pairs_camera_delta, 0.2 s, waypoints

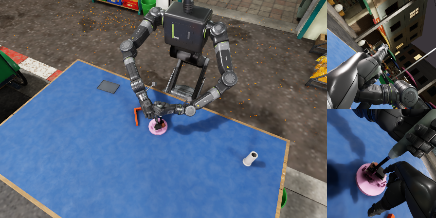R -72 46 1198, 5 64 77, 54 63 -56, 69, tips 15 -10 124, 15 104 124, 6 43 74, -10 40 66, -21 39 59. L -63 -49 1066, -82 -56 16, 52 -59 61, 0, tips 69 -94 78, 21 -42 82, 6 -32 72, -11 -30 68, -28 -41 72. Base. Camera 1065, -1 -59 -81

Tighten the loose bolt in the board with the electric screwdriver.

R: position x=+0 y=+1 z=+0 rotation rx=+0.1 ry=+0.0 rz=+0.0 grip=+1 thumb thumb_x=+0 thumb_y=+0 thumb_z=+0 index index_x=+0 index_y=+0 index_z=+0 middle middle_x=+0 middle_y=+0 middle_z=+0 ring ring_x=+0 ring_y=+0 ring_z=+0 little little_x=+0 little_y=+0 little_z=-1 | L: position x=+2 y=+11 z=+12 rotation rx=+1.2 ry=-0.4 rz=+0.2 thumb thumb_x=-5 thumb_y=-2 thumb_z=+1 index index_x=+0 index_y=+1 index_z=-5 middle middle_x=+0 middle_y=-2 middle_z=-6 ring ring_x=-1 ring_y=-2 ring_z=-6 little little_x=+0 little_y=+0 little_z=-2 | base forward=+0 left=+0 turn_left=+0.0
